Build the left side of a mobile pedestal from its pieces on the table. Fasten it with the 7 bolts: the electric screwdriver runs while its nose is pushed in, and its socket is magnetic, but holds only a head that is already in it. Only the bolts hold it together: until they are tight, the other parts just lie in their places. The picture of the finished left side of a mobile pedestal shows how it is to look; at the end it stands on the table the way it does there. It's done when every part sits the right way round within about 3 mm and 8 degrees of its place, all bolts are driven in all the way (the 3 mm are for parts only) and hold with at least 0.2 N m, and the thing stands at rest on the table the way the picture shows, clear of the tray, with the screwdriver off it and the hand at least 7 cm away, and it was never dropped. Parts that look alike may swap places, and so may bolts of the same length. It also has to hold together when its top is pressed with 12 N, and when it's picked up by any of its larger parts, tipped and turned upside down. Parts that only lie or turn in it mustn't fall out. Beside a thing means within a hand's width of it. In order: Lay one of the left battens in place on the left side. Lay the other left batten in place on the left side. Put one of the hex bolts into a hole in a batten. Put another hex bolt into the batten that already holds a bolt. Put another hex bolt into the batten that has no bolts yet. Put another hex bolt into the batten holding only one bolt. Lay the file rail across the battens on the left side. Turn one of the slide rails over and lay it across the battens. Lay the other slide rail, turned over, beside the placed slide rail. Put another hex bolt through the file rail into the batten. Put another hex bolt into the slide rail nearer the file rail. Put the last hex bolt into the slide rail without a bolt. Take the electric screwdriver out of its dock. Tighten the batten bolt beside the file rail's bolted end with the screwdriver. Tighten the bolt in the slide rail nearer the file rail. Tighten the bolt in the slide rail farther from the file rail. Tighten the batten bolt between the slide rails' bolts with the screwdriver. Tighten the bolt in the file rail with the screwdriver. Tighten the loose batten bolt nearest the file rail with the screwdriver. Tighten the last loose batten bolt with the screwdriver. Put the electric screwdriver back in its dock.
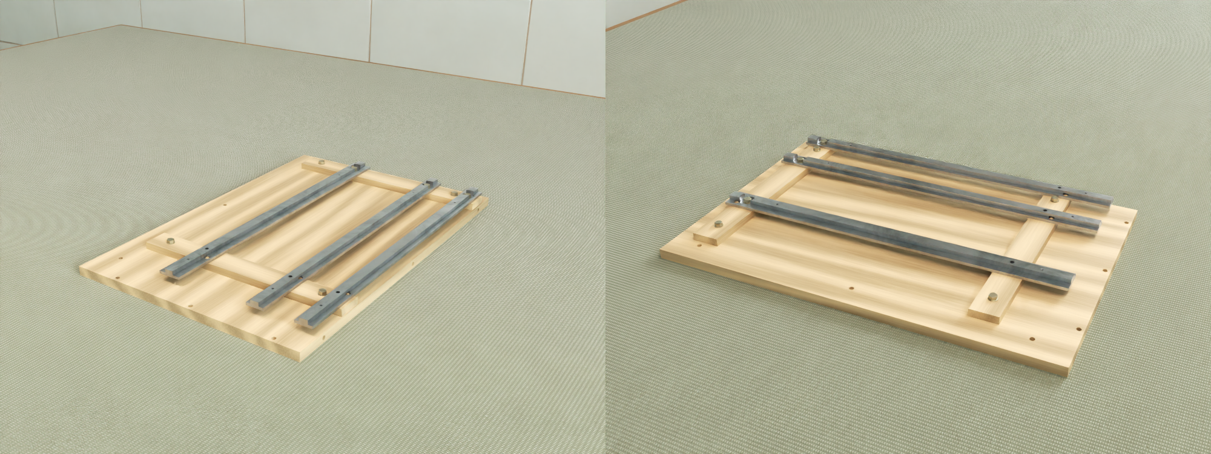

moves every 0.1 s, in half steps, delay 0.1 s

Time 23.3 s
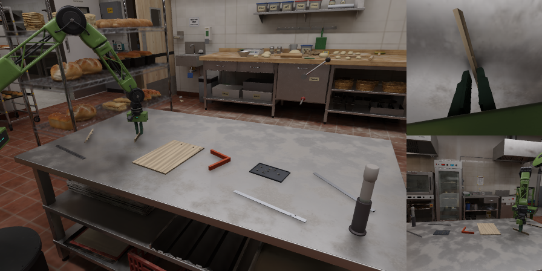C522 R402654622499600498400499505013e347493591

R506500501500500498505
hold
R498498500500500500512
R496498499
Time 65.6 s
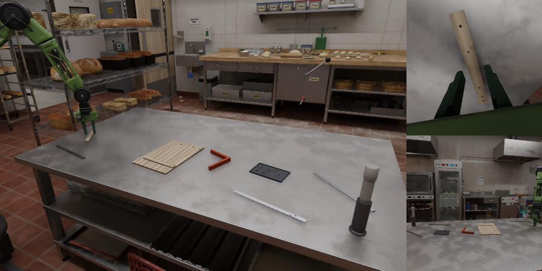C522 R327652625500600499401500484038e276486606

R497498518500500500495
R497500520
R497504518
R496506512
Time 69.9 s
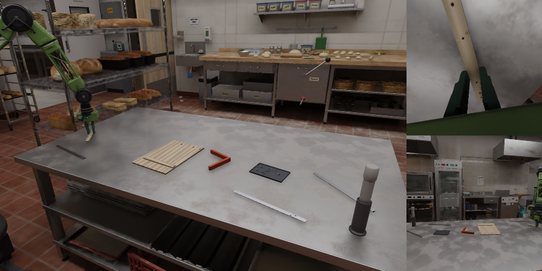C522 R326654630500600499401500484021e276488610

R500482500
R500472500
R500460500
R500452500
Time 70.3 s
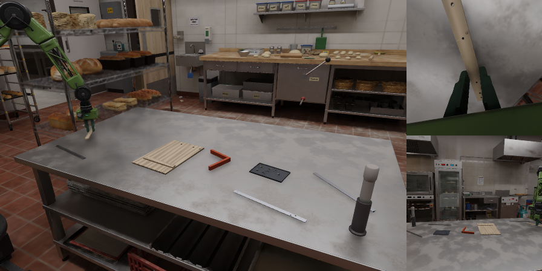C522 R326650630500600499401500484021e274486609

R500458500
R500466500
R502476500
R502484500
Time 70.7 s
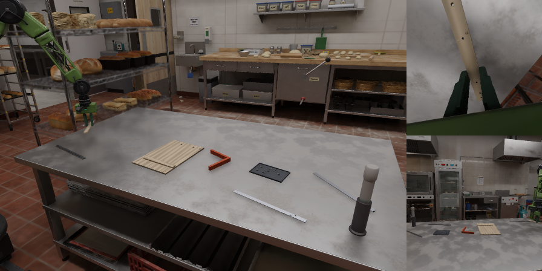C522 R326641630500600499401500484021e269480607

hold
hold
R500500500
hold
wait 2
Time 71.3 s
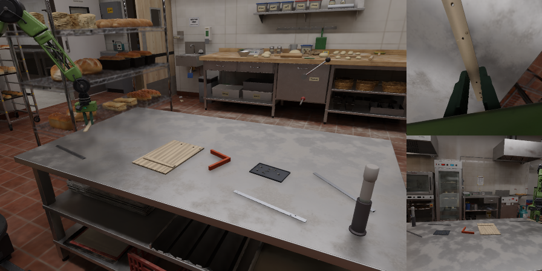C522 R326639630500600499401500484021e269478607

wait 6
B503499501
B509494503
B519488505
B529483508
R502502500500500502500 B537476511
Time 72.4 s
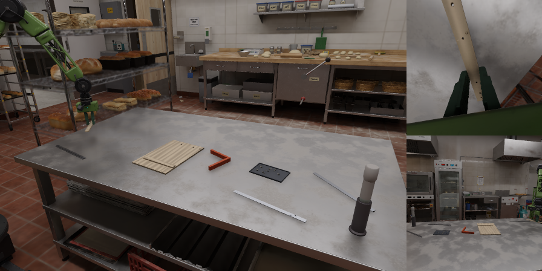C522 R330639630501600499401500483021e272478606

R500498498 B544471512
B549468513
B551466515
B552465516
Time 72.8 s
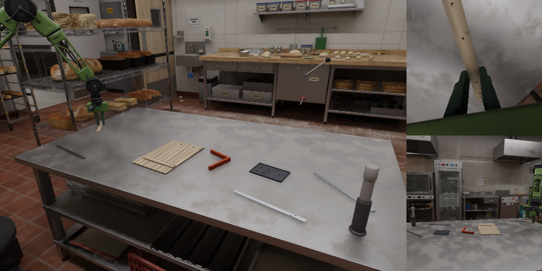C522 R347639627500600498402500480021e291478600

B552464516
B549464515
B544467513
B538471511
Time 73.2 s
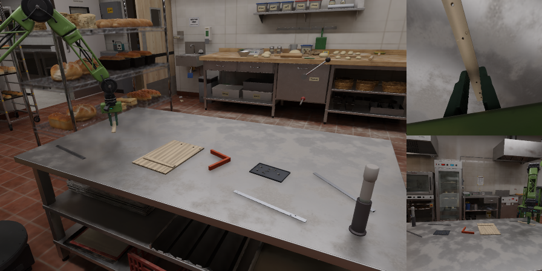C522 R368639623500600498403499475021e313479594

B531476510
B524482507
B514489505
B505495502
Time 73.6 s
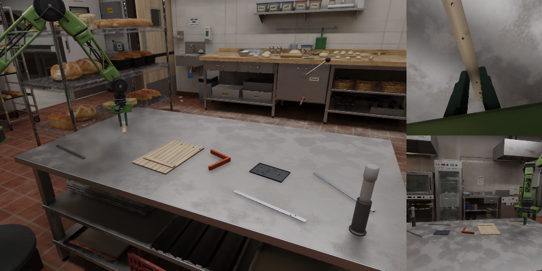C522 R381639620500600499404499472021e327478590

hold
hold
hold
hold
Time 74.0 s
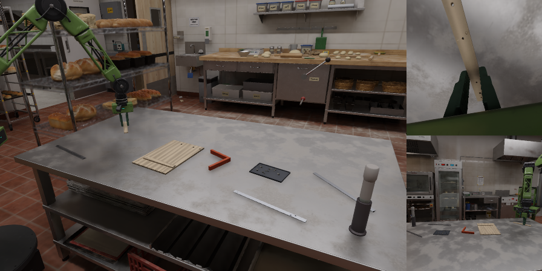C522 R382639620500600498404500471021e328478589

hold
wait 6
R502500498500502500500
R511500493500510500500
R524500487500520500500
